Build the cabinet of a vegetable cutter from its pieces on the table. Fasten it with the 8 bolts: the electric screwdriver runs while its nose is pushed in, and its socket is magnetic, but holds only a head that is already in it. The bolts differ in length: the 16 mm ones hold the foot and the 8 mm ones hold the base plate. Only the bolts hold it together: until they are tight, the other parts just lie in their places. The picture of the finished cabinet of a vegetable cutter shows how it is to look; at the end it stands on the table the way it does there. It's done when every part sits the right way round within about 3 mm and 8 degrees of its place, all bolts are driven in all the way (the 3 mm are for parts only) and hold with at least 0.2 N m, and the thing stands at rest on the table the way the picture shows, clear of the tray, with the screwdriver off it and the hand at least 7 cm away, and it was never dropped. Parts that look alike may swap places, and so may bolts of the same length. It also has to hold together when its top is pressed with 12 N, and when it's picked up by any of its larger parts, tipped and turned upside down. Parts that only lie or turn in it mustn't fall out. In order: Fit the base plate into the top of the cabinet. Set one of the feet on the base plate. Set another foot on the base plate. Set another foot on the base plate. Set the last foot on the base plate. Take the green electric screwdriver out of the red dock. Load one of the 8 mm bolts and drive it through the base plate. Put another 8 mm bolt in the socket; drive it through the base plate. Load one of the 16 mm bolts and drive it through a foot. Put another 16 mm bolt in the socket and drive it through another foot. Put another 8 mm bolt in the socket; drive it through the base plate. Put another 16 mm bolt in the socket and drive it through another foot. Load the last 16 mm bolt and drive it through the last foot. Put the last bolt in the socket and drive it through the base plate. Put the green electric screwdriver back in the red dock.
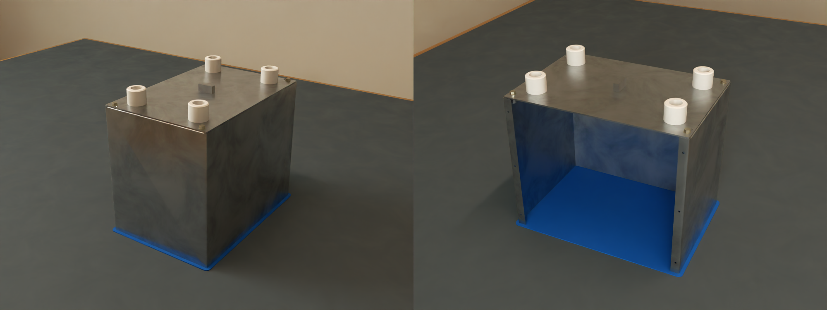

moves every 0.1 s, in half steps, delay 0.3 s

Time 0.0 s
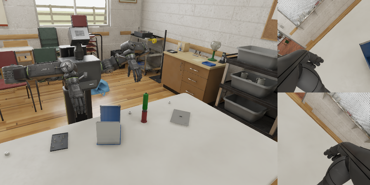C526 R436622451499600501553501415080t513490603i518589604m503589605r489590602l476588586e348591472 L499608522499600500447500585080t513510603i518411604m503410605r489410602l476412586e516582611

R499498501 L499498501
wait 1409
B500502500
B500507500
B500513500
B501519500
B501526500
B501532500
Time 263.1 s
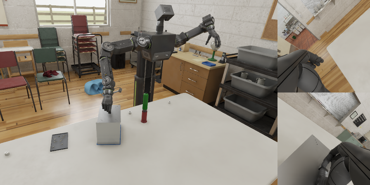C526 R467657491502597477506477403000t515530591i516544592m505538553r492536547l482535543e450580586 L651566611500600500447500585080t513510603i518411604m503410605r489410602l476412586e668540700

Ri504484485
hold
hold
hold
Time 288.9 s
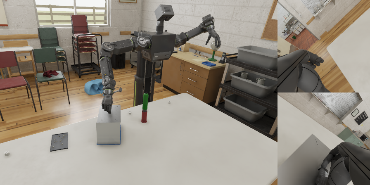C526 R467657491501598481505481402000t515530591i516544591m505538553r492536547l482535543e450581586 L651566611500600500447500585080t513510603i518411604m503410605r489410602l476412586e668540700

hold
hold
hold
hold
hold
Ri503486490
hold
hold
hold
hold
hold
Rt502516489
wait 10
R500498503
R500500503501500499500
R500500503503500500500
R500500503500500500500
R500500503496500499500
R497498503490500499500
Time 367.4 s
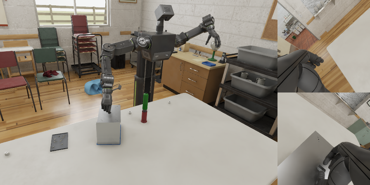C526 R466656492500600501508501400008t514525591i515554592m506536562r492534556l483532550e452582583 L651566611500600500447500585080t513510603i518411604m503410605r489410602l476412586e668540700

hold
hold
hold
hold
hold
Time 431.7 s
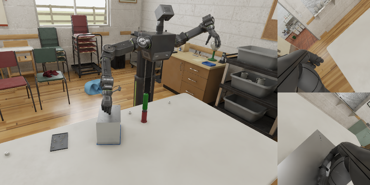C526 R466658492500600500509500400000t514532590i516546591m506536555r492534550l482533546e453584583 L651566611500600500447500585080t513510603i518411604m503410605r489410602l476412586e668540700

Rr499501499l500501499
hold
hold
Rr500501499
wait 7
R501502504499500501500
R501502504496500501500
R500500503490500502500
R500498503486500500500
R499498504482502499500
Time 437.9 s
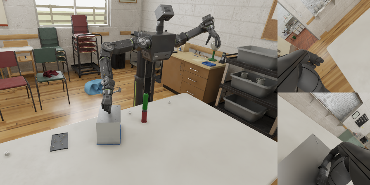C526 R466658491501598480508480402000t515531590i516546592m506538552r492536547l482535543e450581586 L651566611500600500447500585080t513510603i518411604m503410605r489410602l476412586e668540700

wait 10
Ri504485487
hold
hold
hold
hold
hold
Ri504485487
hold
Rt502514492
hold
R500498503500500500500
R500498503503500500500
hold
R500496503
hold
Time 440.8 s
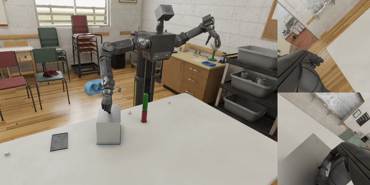C526 R466658491501598481508481402000t515531590i516546592m506538552r492536547l482535543e450581586 L651566611500600500447500585080t513510603i518411604m503410605r489410602l476412586e668540700

hold
hold
hold
hold
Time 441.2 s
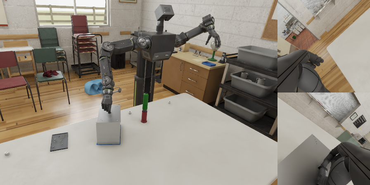C526 R466657491502597477507477403000t515531590i516546592m506538552r492536547l482535543e450580586 L651566611500600500447500585080t513510603i518411604m503410605r489410602l476412586e668540700

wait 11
Rt501514493
hold
hold
hold
hold
hold
hold
hold
hold
hold
hold
R500498503500500500500
R500498503503500500500
R500498503506500500500
hold
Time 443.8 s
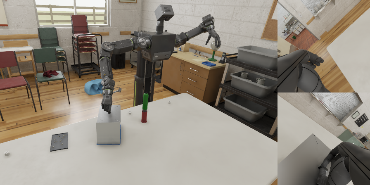C526 R466658491501598479507479402000t515531590i516546592m506538552r492536547l482535543e450581586 L651566611500600500447500585080t513510603i518411604m503410605r489410602l476412586e668540700

R499498501500500500500
R499496501493500499500
R500496503487500499500
R500496503487500499500i504484486
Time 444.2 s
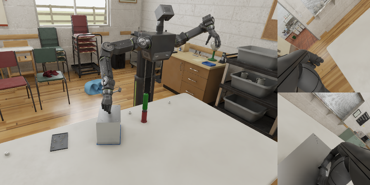C526 R466658492501598482507482402000t515531590i516546592m506538552r492536547l482535543e450581586 L651566611500600500447500585080t513510603i518411604m503410605r489410602l476412586e668540700

R500496503487498499500
hold
R500496503
hold
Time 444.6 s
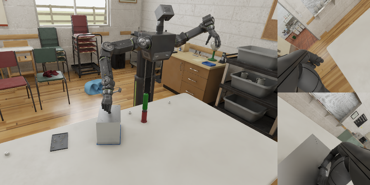C526 R466658491501598478507478403000t515531590i516546592m506538552r492536547l482535543e450580586 L652566611500600500447500585080t513510603i518411604m503410605r489410602l476412586e668540700

hold
R501498504500500500500
hold
hold
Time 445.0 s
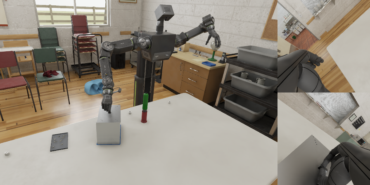C526 R466657491502597475507475403000t515531591i516546592m506538552r492536547l482535543e449580586 L651566611500600500447500585080t513510603i518411604m503410605r489410602l476412586e668540700

hold
hold
hold
hold
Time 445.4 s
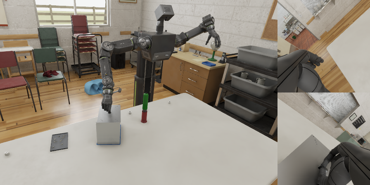C526 R466657492502597476507476403000t515532591i516546592m506538552r492536547l482535543e449580586 L651566611500600500447500585080t513510603i518411604m503410605r489410602l476412586e668540700

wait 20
R500496503
R500496503501500501500
R499496501506500500500
R499498501510500501500
R500498503508498500500
hold
R499496504496500499500
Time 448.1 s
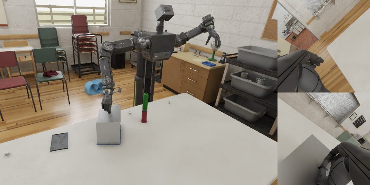C526 R466657492501597477507477403000t515532591i516546592m506538552r492536547l482535543e450580586 L651566611500600500447500585080t513510603i518411604m503410605r489410602l476412586e668540700

R499496504490500499500
R499494504487500499500
R499494504487500499500
hold
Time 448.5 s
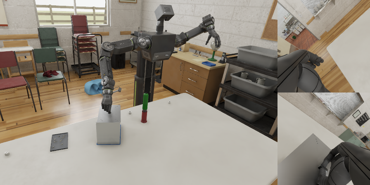C526 R466658492502598481507481402000t515531591i516546592m506538552r492536547l482535543e450580586 L651566611500600500447500585080t513510603i518411604m503410605r489410602l476412586e668540700

R500498503503500500500
hold
hold
hold
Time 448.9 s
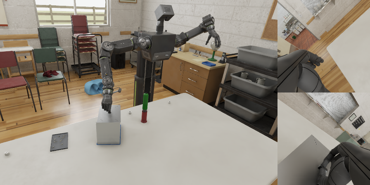C526 R466657491502597475507474404000t515531591i516546592m506538552r492536547l482535543e449580587 L651566611500600500447500585080t513510603i518411604m503410605r489410602l476412586e668540700

hold
hold
hold
hold
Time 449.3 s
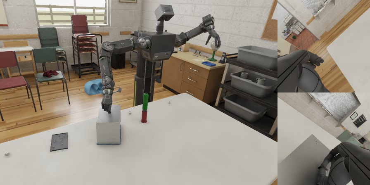C526 R466657492502597477507477403000t515531591i516546592m506538552r492536547l482535543e450580586 L651566611500600500447500585080t513510603i518411604m503410605r489410602l476412586e668540700

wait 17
R499498504503500500500
R500498503506500500500
R500498503507500501500
hold
R500498503497500500500
R499496504490500499500i504484487
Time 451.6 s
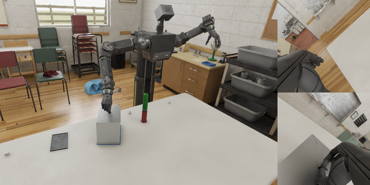C526 R466657492502598479507479403000t515531591i516546592m506538552r492536547l482535543e450580586 L651566611500600500447500585080t513510603i518411604m503410605r489410602l476412586e668540700

R499496504487500499500
R499494504487498499500
hold
hold
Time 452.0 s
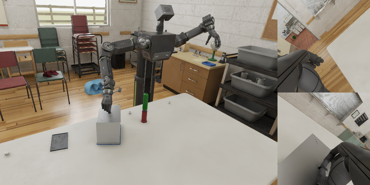C526 R466657491501598479507479402000t515531591i516546592m506538552r492536547l482535543e450580586 L651566611500600500447500585080t513510603i518411604m503410605r489410602l476412586e668540700

Rt501514491
R500496503497500500500
hold
hold
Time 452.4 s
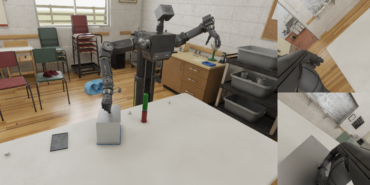C526 R466657491502597474507474404000t515531591i516546592m506538552r492536547l482535543e449580587 L651566611500600500447500585080t513510603i518411604m503410605r489410602l476412586e668540700

hold
hold
hold
hold
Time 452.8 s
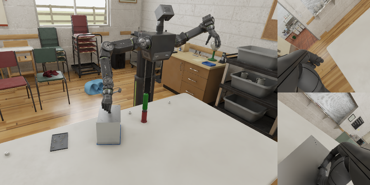C526 R466657491502596474507474404000t515531591i516546592m506538552r492536547l482535543e449580587 L651566611500600500447500585080t513510603i518411604m503410605r489410602l476412586e668540700

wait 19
R500496503500500500500
R500496503504500501500
R499498501510502501500
R500498503513500501500
R500498503511498500500
R500498503506498500500
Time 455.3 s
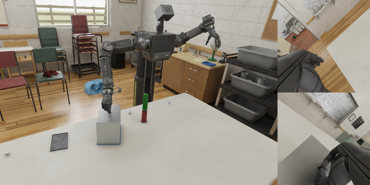C526 R466657491502597475507475403000t515531591i516546592m506538552r492536547l482535543e449580587 L651566611500600500447500585080t513510603i518411604m503410605r489410602l476412586e668540700

R500496503496500499500
R501494504489500500500
R501494504486500500500
R501494504487498499500
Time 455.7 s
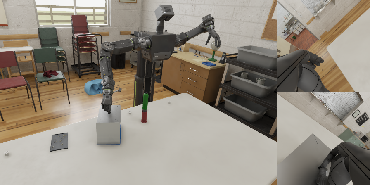C526 R466657492501598481507481402000t515531591i516546592m506538552r492536547l482535543e450580586 L651566611500600500447500585080t513510603i518411604m503410605r489410602l476412586e668540700

hold
hold
Ri504485487
hold
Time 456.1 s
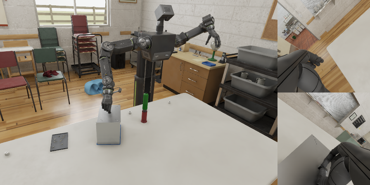C526 R466657491501597475507475403000t514531591i516546592m506538552r492536547l482535543e450580586 L651566611500600500447500585080t513510603i518411604m503410605r489410602l476412586e668540700

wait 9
Rt502515491
hold
hold
hold
hold
hold
hold
hold
Ri504485488
hold
hold
hold
hold
hold
hold
hold
R501496504500500500500
R501496504503500500500
R497496503507502501500
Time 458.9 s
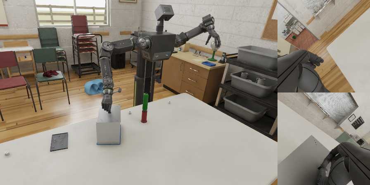C526 R466657491502597474507474404000t514531591i516546592m506538552r492536547l482535543e449580587 L651566611500600500447500585080t513510603i518411604m503410605r489410602l476412586e668540700

R499496501513500501500
R500496503
R501498504507498501500
R500496503497500500500
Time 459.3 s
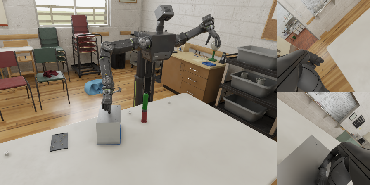C526 R466657491502597477507477403000t514531591i516546591m506538552r492536547l482535543e450580586 L651566611500600500447500585080t513510603i518411604m503410605r489410602l476412586e668540700

R500496503492500500500
R499496504487500499500
R500496503487498499500
R500496503
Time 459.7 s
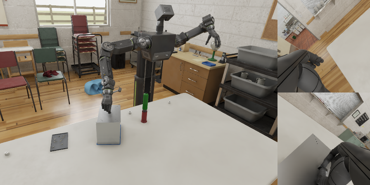C526 R466657491501598480507480402000t514531591i516546591m506538552r492536547l482535543e450580586 L651566611500600500447500585080t513510603i518411604m503410605r489410602l476412586e668540700

R500498503
R500498503497500500500
hold
hold
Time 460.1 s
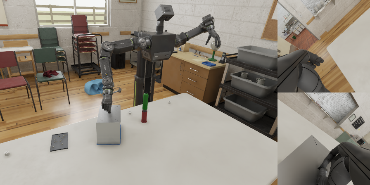C526 R466657491502597474507474404000t514531591i516546591m506538552r492536547l482535543e450580586 L651566611500600500447500585080t513510603i518411604m503410605r489410602l476412586e668540700

R500498503
hold
hold
R500498503500500500500
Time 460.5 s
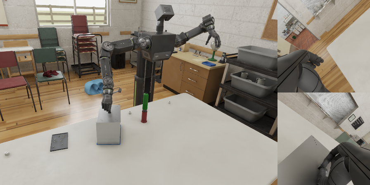C526 R466657491502597474507474404000t514531591i516546592m506538552r492536547l482535543e449580586 L651566611500600500447500585080t513510603i518411604m503410605r489410602l476412586e668540700

hold
hold
hold
hold
hold
